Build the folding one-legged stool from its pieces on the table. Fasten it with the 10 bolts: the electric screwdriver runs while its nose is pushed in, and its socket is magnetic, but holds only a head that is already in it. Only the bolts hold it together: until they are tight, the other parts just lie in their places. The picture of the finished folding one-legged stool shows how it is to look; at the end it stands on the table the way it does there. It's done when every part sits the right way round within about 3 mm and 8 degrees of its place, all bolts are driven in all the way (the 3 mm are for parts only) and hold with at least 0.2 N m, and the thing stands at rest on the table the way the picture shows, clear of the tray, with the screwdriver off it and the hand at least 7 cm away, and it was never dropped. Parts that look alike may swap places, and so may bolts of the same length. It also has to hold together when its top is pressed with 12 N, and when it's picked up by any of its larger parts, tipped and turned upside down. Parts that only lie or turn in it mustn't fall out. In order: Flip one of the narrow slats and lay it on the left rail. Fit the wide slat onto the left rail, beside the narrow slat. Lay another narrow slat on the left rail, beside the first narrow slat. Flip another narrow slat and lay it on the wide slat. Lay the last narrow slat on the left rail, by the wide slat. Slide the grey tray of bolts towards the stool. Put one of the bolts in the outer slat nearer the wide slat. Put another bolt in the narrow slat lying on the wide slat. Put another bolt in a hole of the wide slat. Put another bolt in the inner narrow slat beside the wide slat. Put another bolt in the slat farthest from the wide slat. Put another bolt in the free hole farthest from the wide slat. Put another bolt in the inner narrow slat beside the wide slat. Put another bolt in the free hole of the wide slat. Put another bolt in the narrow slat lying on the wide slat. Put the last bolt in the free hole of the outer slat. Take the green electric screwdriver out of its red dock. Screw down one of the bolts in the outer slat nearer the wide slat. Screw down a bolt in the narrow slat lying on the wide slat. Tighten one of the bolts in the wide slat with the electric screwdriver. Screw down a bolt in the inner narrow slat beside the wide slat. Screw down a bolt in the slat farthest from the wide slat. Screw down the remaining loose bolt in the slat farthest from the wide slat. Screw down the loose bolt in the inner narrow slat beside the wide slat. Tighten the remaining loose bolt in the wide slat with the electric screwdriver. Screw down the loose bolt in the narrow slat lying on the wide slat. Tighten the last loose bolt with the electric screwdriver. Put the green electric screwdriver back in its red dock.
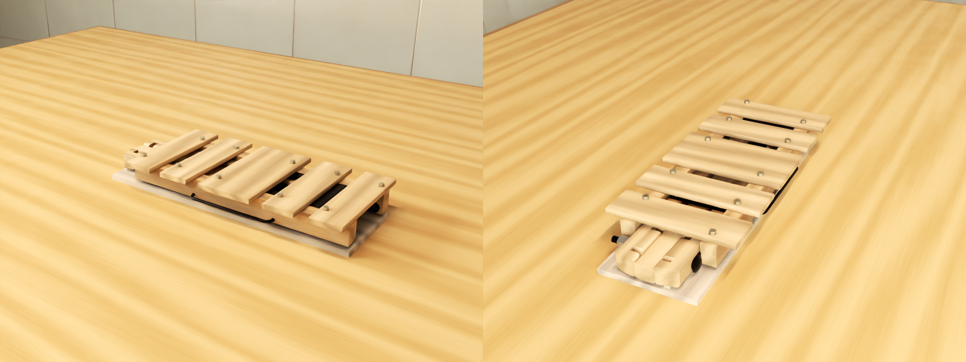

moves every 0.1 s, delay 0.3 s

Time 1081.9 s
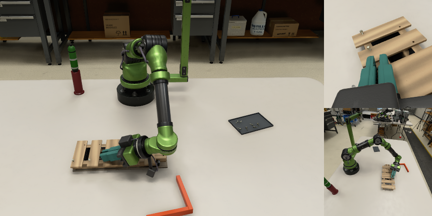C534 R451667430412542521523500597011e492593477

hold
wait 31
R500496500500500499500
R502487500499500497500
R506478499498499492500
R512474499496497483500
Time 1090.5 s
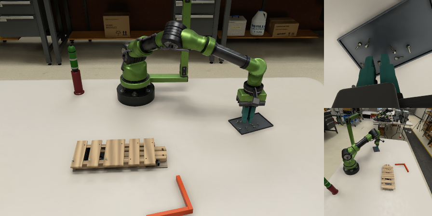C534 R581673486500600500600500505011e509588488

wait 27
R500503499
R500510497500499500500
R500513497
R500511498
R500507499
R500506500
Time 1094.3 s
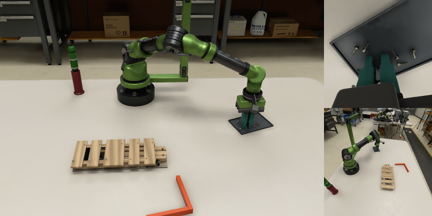C534 R581680485500600500600500506011e510591487

hold
R500501500500500500497
hold
hold
hold
hold
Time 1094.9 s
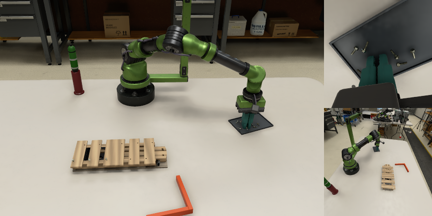C534 R581680485500600500600500506006e510591487

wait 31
R499493500
R498482499
R494472496501506500500e488486501
R488469494502514500500
R481475491504523500500
R476484490505529499500
R473489488505532499500
R473490487505532498500
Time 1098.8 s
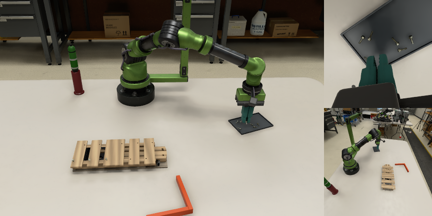C534 R578670484500600501600500496006e505586488

R474490487505532498500e468488497
R475490487504532497500
R475490487504533497500
R475491487504533496500
R475493486503532496500
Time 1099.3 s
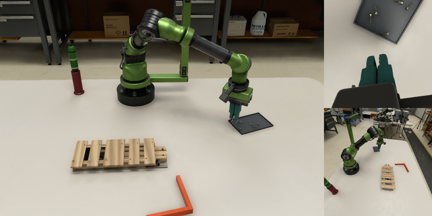C534 R565663477507599509582500443006e490578486

R476494485502532496500
R476493485502532496500
R476492486502532495500
R475492485501532495500
R474493484500532495500e482484522
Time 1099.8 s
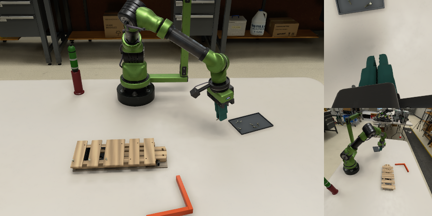C534 R551658470519598507535499406006e474569491

R474494483499533495500
R475496484499533495500
R474496484498532496500
R473496484497532496500
R472496483497532496500
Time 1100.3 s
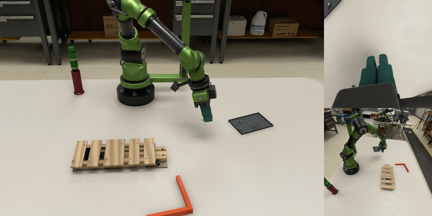C534 R538654462529595493476500403006e465561502

R472497484497533496500
R472498484496533497500
R471499484495532498500
R470499484495532498500
R470499483495533498500
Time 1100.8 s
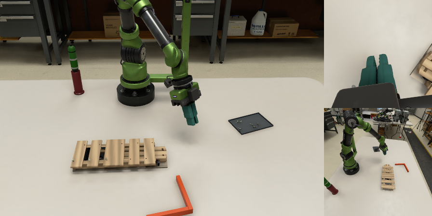C534 R524653453526592471426500433006e466553516

R470500482495533499500
R469501482495533499500
R468501483495533500500
R468502485495533501500
R468502486494533501500
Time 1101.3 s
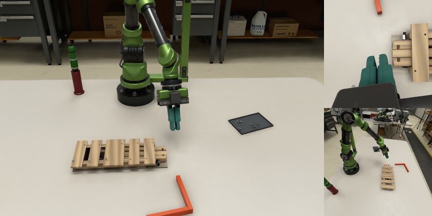C534 R508652445506588453401499486006e473552522

R468501487494533502500e505507483
R467501488495533503500
R467503489496533503500
R468503490496533503500
R468502491496533504500
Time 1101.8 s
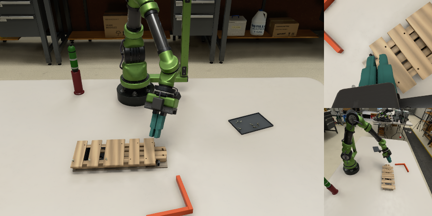C534 R491653437475583451411500545006e477554516

R470503491497531505500
R472506492497530505500
R480514495497522506500
R490523497497511507500
R497523499498503506500
